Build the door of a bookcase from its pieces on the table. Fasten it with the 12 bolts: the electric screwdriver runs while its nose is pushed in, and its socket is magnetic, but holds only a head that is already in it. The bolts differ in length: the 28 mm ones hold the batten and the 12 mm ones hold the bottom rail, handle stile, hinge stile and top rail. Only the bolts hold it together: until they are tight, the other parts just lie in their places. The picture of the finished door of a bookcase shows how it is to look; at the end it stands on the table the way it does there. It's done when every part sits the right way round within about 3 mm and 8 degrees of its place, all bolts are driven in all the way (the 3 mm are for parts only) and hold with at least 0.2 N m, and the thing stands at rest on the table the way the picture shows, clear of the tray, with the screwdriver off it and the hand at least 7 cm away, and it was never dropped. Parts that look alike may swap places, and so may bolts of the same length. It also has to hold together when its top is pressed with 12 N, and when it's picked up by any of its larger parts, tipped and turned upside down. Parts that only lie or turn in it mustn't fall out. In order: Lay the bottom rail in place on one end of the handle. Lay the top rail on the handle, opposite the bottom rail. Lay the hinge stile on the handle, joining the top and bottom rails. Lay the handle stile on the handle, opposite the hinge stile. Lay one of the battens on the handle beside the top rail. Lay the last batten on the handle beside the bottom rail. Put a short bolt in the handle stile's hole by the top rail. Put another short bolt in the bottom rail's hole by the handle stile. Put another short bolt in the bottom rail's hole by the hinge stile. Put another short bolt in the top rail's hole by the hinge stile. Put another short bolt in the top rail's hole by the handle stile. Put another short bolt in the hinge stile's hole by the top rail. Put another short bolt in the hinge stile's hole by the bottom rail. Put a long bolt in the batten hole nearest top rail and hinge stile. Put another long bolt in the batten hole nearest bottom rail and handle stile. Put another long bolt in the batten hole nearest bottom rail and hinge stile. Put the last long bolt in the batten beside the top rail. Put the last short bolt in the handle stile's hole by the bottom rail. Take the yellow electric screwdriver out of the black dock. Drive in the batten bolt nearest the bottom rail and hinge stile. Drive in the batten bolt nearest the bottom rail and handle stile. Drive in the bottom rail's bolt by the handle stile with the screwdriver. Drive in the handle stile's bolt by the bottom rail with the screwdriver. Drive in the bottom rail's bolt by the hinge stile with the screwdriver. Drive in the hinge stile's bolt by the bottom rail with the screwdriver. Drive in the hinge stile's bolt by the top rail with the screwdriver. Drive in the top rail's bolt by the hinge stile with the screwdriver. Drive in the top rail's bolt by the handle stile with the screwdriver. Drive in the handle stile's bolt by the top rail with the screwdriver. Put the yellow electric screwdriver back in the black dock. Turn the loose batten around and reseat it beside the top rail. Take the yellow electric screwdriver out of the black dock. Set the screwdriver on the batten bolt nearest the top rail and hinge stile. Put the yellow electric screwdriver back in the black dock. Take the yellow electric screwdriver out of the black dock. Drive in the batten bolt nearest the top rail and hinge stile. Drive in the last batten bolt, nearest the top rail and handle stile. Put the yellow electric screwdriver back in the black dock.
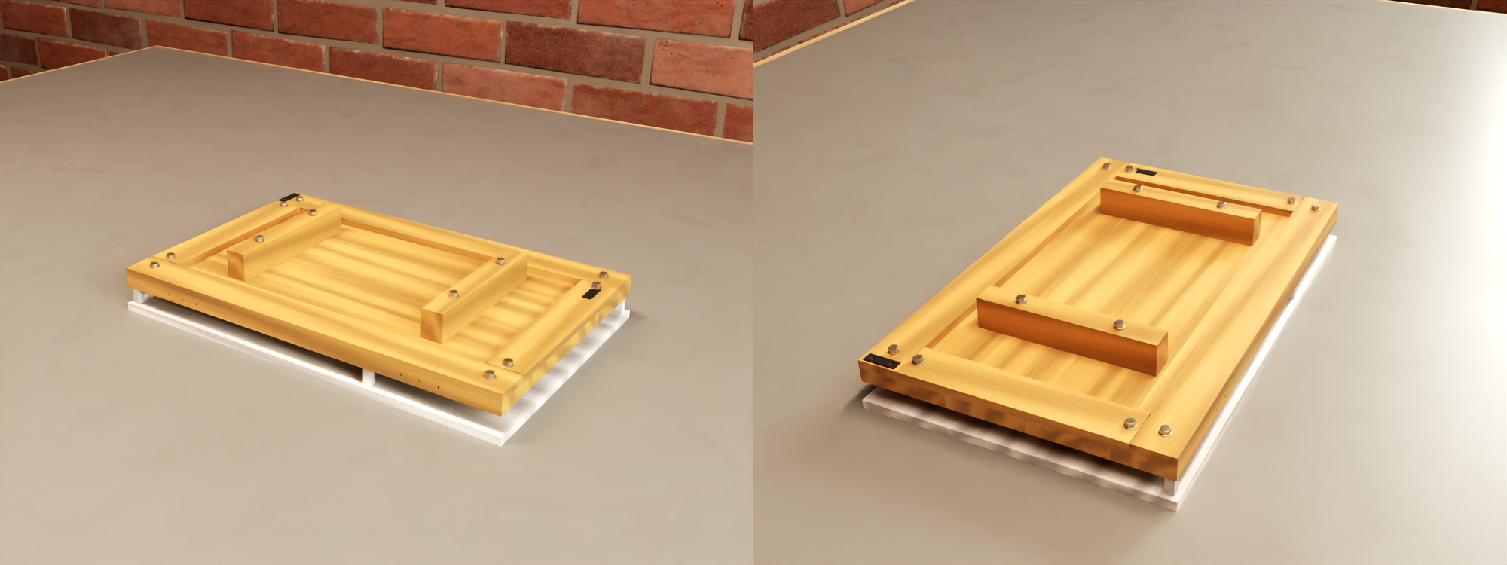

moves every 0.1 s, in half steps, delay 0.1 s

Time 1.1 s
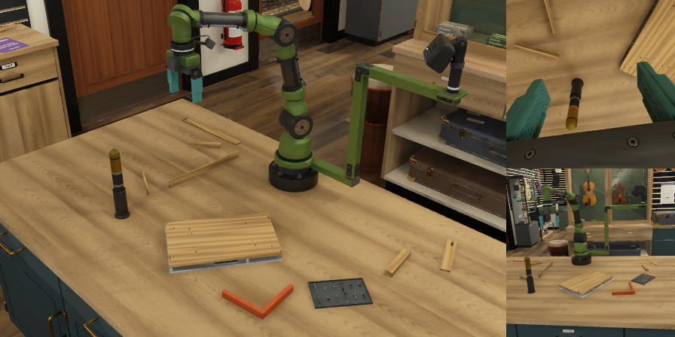C530 R453674652500600500571500429094e523634681

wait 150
R501508496499496502500
R501520492497492501500
R501538486497486503500
R504556480494480504500
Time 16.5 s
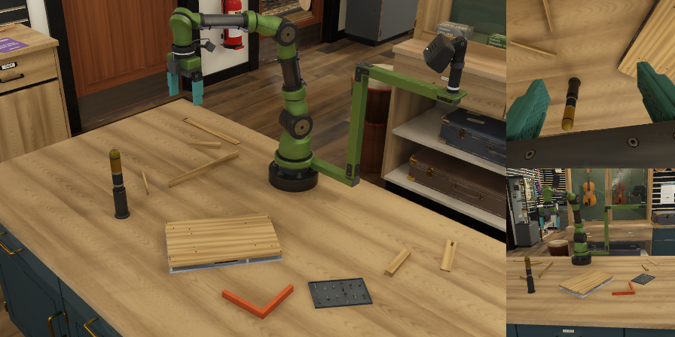C530 R453677650499600499574499432094e523634681

R504572474491472505500
R506584470491468507500
R507590466488466508500
R508592464489466506500
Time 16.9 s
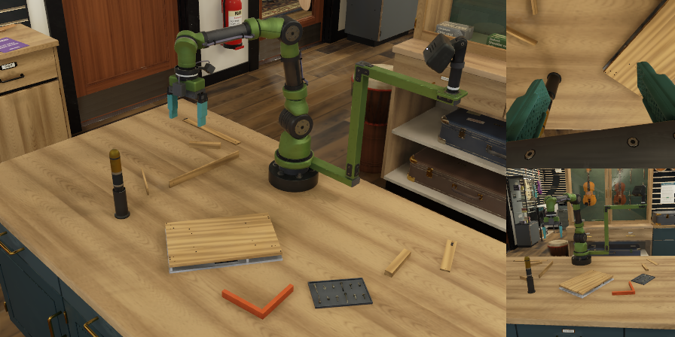C530 R454694644496600492586500449094e526634682

R507590466489466506500
R509590467488464504500
R509590467488464504500
R509588467488466504500
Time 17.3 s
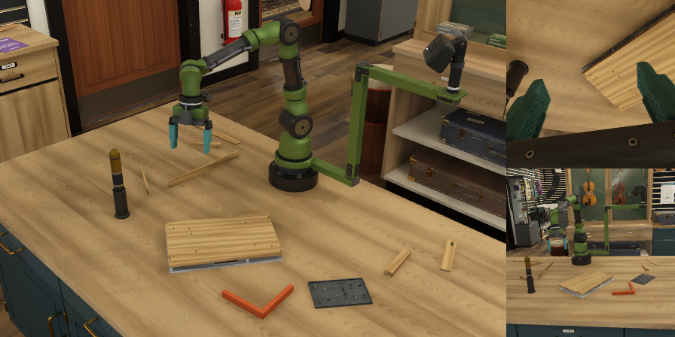C530 R456713637496598482597499474094e525634681

R509588467486466503500
R509590467487466501500
R509586467489466500500
R508582469489468500500
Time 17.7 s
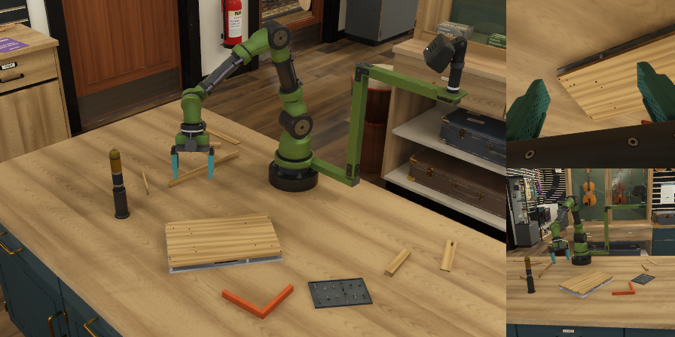C530 R458733630501596473600499499094e517636677

R509570473489474500500
R506554479491480501500
R503530488494488500500
hold
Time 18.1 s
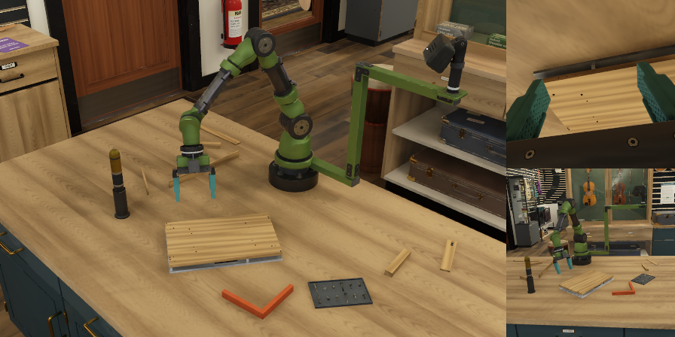C530 R459747624506594467598500518094e506640673

hold
hold
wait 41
R497500507502502501500
R494500519502508501500
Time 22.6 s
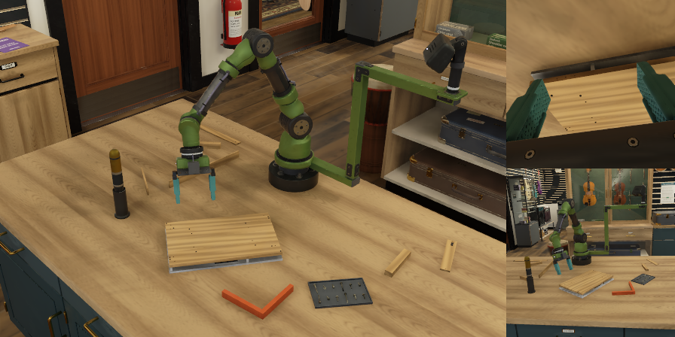C530 R459747624507594466598500518094e505641673

R486500540502516501500
R478498560502522501500
R473498578503528499500
R469498589504534500500
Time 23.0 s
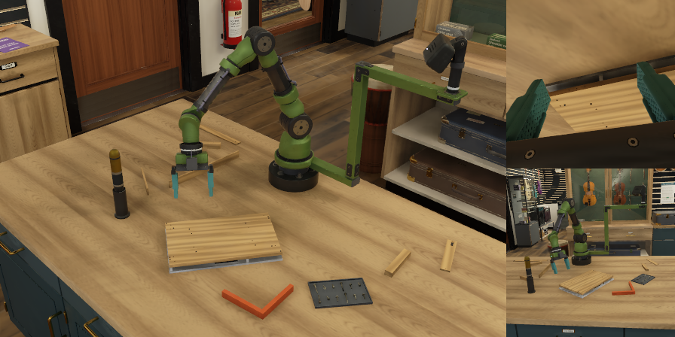C530 R456747632502594467600500508094e507640676

R467496592504536500500
R468496595504538500500
R468496597504538500500
R468498595504536500500
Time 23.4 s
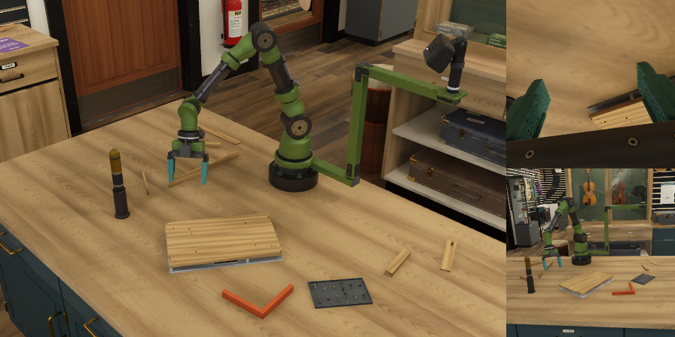C530 R450746652495595470598500481094e509638680

R469498593505536498500
R471498590505534498500
R475498578504530500500
R478498565503524499500
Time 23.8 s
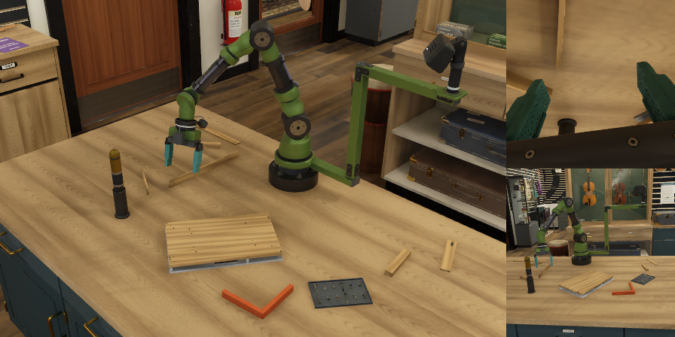C530 R443745672488596475590500456094e508638684

R487500538503514499500
R495500513
hold
R500500500500500500500
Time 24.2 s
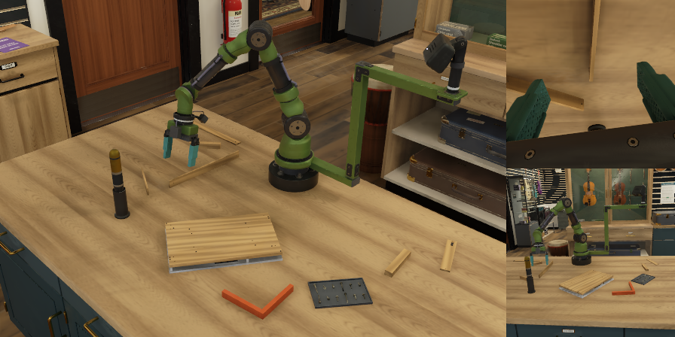C530 R440745681486597478584500446094e506639685

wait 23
R500500500500500500495
R496502499500496500500
R488502497503490499481
R480504496505482498500
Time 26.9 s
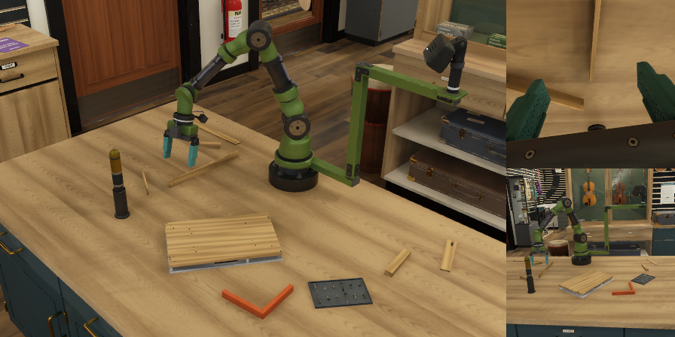C530 R440745681486597478585500447094e506639685

R472504495508476497463
R465506495508470497500
R462508493510466497473
R459508494510464496500
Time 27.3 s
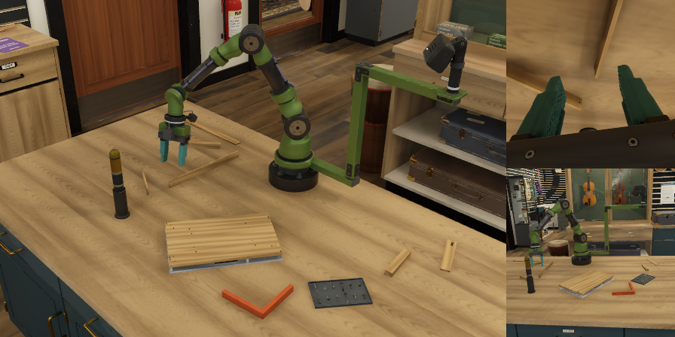C530 R434746680492598481592500462056e500642684

R457506494510462497480
R457506494512464498500
R457508494511464500492
R457508494511464500500
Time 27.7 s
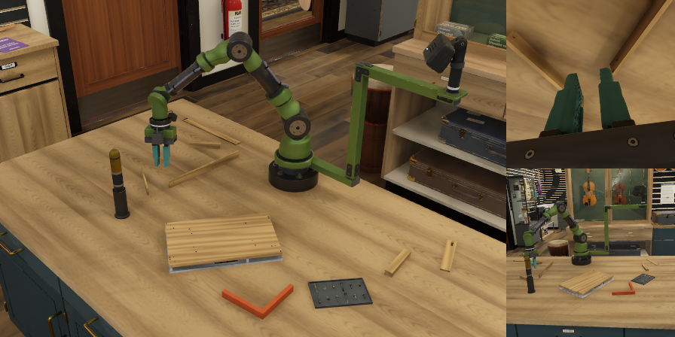C530 R425748679499599488599500489022e491648683

R457508496510464502500
R457510494510466502500
R464512494510470502500
R472518495507476503500
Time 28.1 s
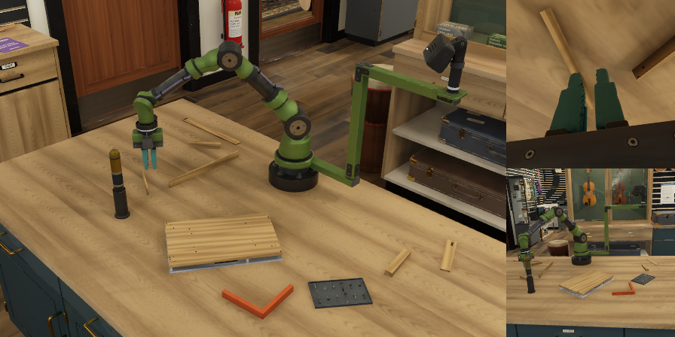C530 R416750678501600495599500515015e483654681

R479524498506482502500
R489528500
R496524500502496501500
R498514499
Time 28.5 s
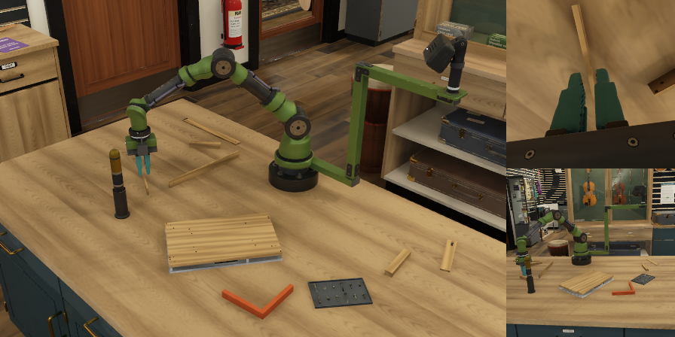C530 R411755677501600500596499529015e479659679

R500504500
hold
R500500500
hold
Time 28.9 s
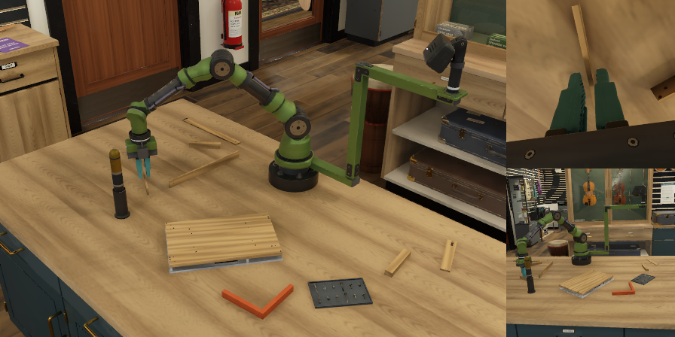C530 R411756677500600500596500529015e478659679

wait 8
R500504500
R500508500
R500514500
R498516499
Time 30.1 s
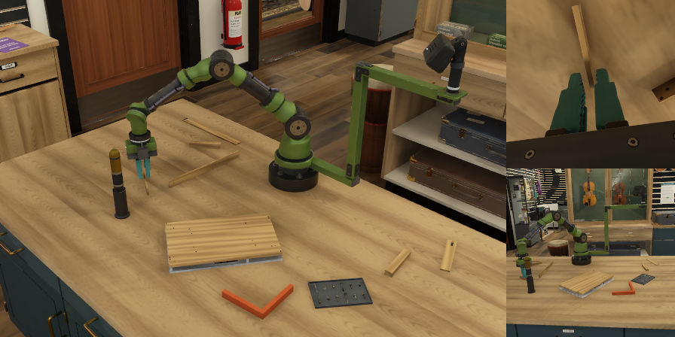C530 R411758677500600500596500529015e478660679

R496514499
R492506499
R493504497
R493504497
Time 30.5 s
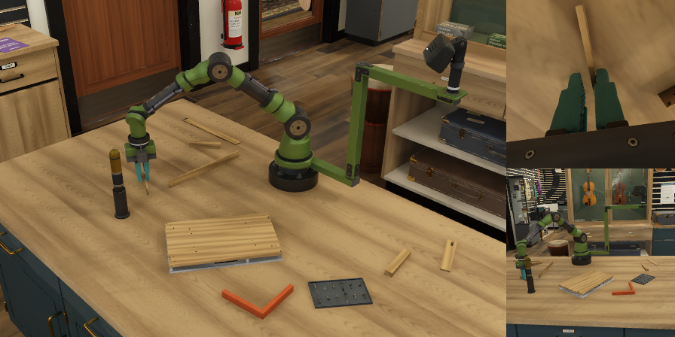C530 R410760677500600500596500529015e476662679

R494506498
R496510499500500500509
R496510499
R496508499500500500520
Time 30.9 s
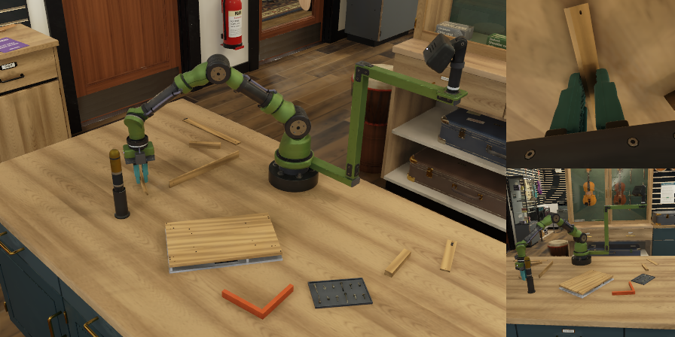C530 R409762676500600500596499529015e475663679

R496504499
R496504499500500500521
R496502499
R494500500
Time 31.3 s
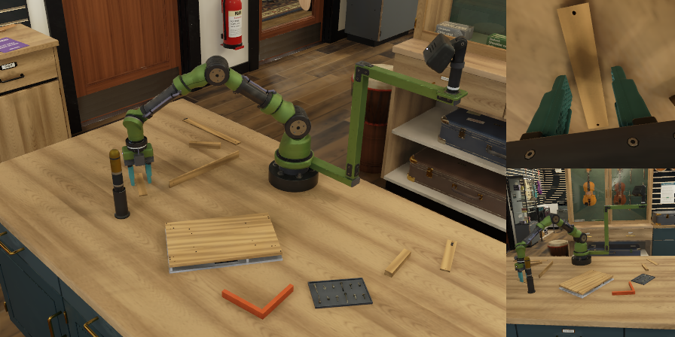C530 R408763676501600500596499529044e474664679

hold
R498500499
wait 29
R500496500
R500492500
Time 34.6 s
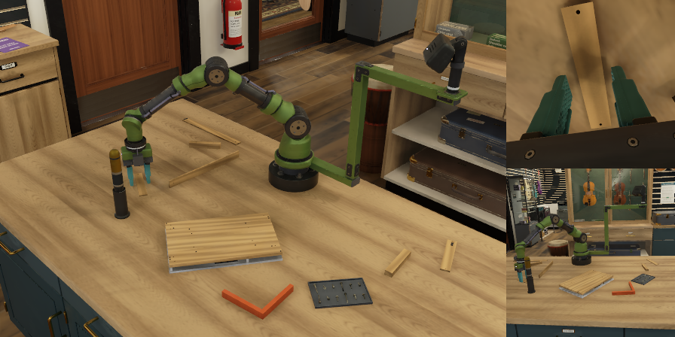C530 R407763676500600500596499529044e474665679

R499488502500500500506
R499484504
R499480508500500500520
R499478513
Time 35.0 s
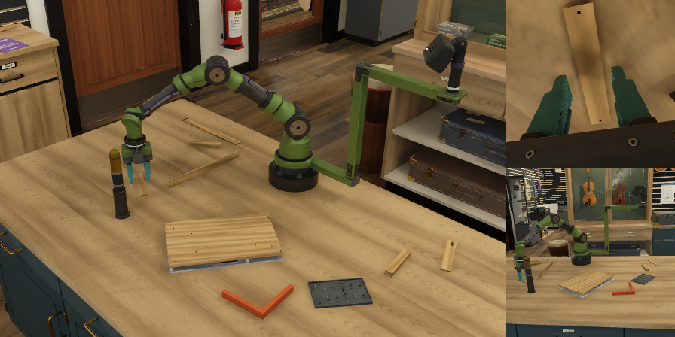C530 R407760676500600500596500529044e474664679

R499476519500500500535
R497476525
R495480528500500500518
R496484526
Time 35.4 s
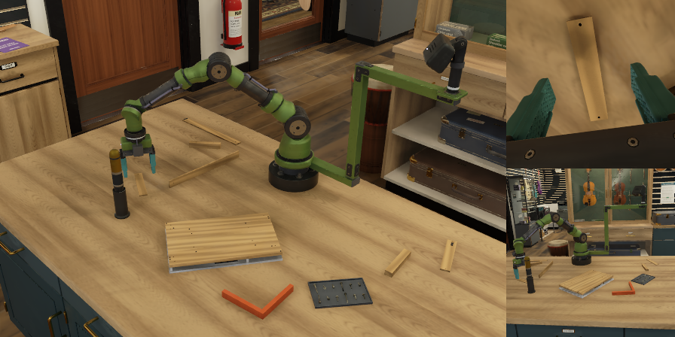C530 R407755680500600500596500529082e476662681

R498486521
R499490514
hold
hold
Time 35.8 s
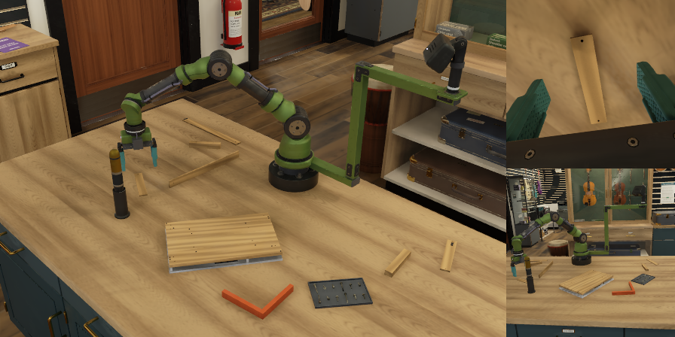C530 R406752685500600500596500529094e476661683

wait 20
R500500500500500500494
R501502498
R500504494500500500477
R501506486
R504508478500500500466
